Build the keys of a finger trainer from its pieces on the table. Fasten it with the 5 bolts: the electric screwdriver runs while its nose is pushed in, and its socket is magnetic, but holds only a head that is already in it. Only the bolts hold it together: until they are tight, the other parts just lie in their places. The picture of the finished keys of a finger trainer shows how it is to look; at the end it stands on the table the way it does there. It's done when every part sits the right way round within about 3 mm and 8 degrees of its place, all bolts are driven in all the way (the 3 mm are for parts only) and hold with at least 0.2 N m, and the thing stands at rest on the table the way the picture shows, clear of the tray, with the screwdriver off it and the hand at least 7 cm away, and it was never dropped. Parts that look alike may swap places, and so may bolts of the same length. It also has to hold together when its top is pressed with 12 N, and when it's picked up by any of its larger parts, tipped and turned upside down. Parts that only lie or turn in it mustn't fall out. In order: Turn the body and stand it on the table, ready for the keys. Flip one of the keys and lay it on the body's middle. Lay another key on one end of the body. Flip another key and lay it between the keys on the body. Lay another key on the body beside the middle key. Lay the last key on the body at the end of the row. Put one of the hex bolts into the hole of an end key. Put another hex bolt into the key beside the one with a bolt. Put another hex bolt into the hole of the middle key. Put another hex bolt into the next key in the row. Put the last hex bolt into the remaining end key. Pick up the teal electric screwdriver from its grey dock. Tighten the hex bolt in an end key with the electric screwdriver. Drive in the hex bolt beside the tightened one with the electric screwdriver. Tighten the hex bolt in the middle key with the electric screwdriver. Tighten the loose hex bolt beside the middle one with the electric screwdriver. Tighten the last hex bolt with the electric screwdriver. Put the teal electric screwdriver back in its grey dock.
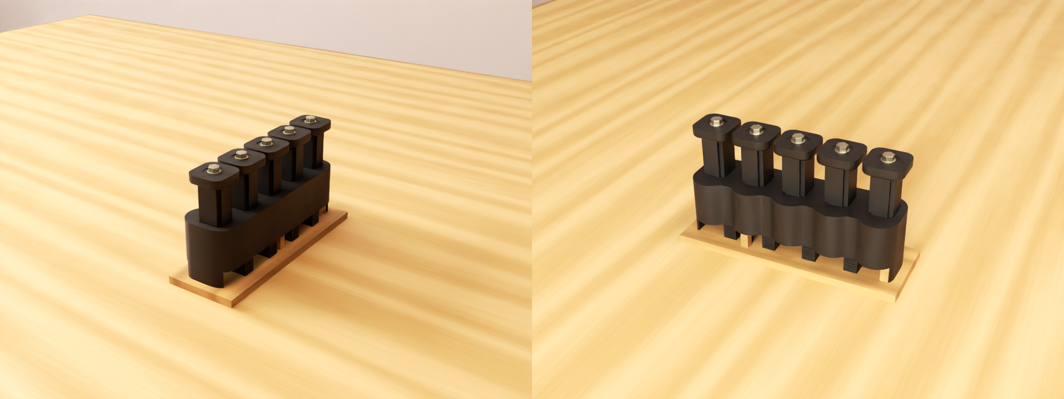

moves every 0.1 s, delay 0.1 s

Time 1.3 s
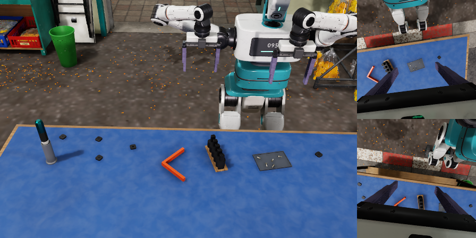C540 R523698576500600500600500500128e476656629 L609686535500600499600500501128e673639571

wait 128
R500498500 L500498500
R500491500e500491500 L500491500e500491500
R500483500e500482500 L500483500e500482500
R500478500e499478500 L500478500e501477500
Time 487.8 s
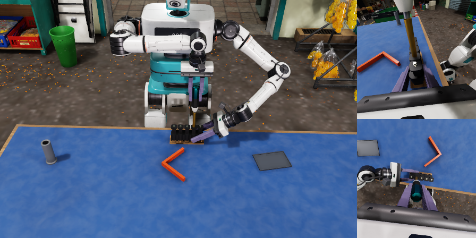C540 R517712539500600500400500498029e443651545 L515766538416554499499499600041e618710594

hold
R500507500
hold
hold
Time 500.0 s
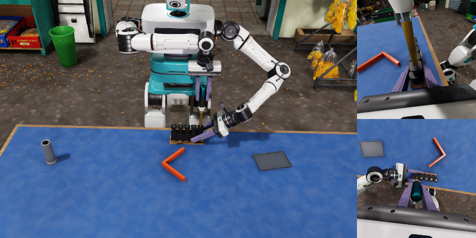C540 R525711539500600500400500498029e450649547 L515766538416554499499500600041e619710594

hold
hold
R500507500
hold
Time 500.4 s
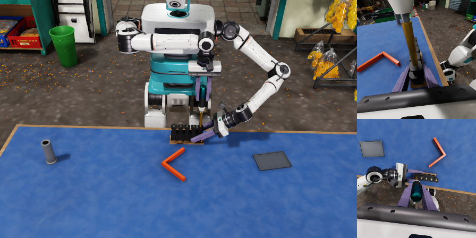C540 R525711539500600500400500498029e451649547 L515766538416554499499500600041e619710594

hold
R500507500
hold
hold
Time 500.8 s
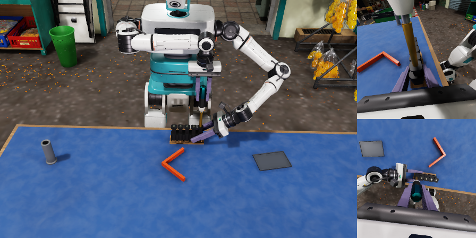C540 R525711539500600500400500498029e451650547 L515766538416554499499500600041e619710594

R500507500
hold
hold
R500507500
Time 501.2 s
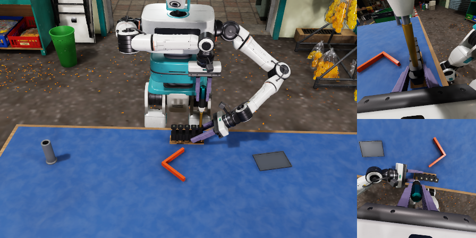C540 R525711539500600500400500498029e451650547 L515766538416554499499500600041e619710594

hold
R499507500
hold
R500507500
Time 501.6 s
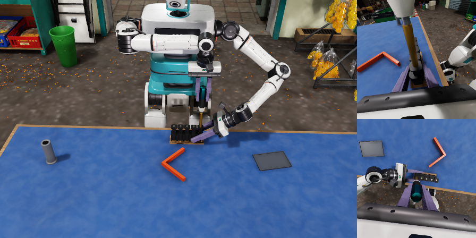C540 R525712539500600500400500498029e450650547 L515766538416554499499500600041e619710594

hold
hold
R500508500
hold
R500507500
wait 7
Re499497500
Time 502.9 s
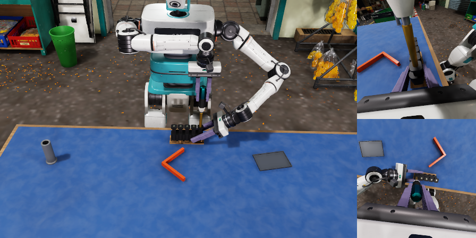C540 R525712539500600500400500498029e451650547 L515766538416554499499500600041e619710594

hold
hold
hold
hold
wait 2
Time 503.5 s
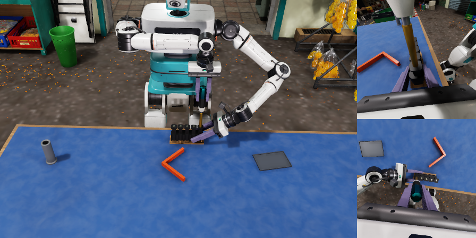C540 R525712539500600500400500498029e450648547 L515766538416554499499500600041e618710594

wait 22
R500504500
R500500500
R499494500
R497489499
R490487498500501500500
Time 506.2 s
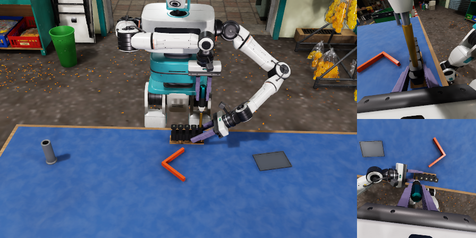C540 R525710539500600500400500498029e450648547 L515766538416555499499500600041e618710594

R480488496
R466493493500501500500
R455495491501502500500 L500500500500500500531
R449496490
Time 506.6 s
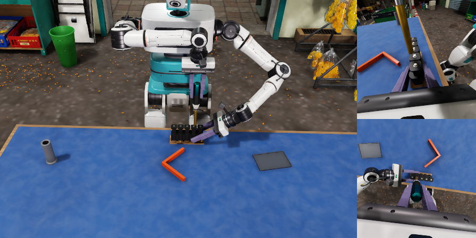C540 R516706536500600499400500499029e441646546 L515766538416554499499500600041e618710594

R448495489500502501500
R449496490500502501500
R449496490
R448495490501502500500
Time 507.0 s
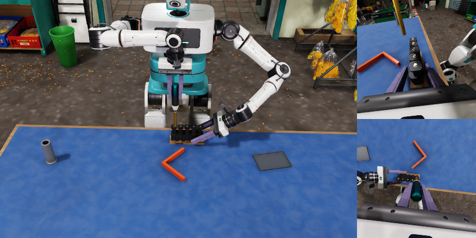C540 R493705531500600500400500502029e420646548 L515766538416554499499500600070e619710594

R448494490
R448495490500502501500
R449496489500502501500 L501499500
R451496489500502501500 L503494500
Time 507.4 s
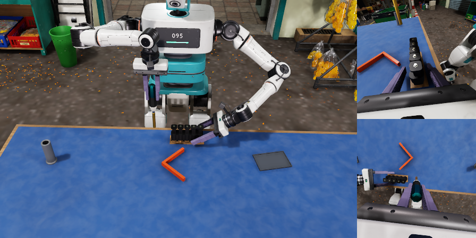C540 R470703526501600500400501505029e401649554 L515766538416554499499500600072e618710594

R453496490 L505486500
R452496491500502500500 L509475500
R451496490500502500500e476502521 L512467499
R450496490500502501500 L513464500
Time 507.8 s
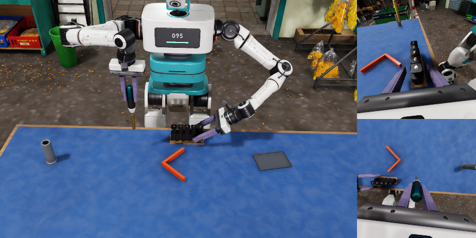C540 R449701521501600500400501508029e388651562 L518759538416554499498500600072e621706595

R450495490500502501500 L513463501
R450495489500502500500 L512460500
R449496488500502500500 L510459501
R449496488499502501500 L507458501
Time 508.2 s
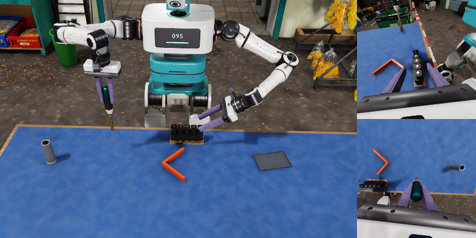C540 R426700516501600501401501511029e379653570 L523742538416555499498500600072e626697597

R450495488499502501500 L505457500
R450495489 L505457499
R450495490500502501500 L505461499
R452496491e497497505 L503472500
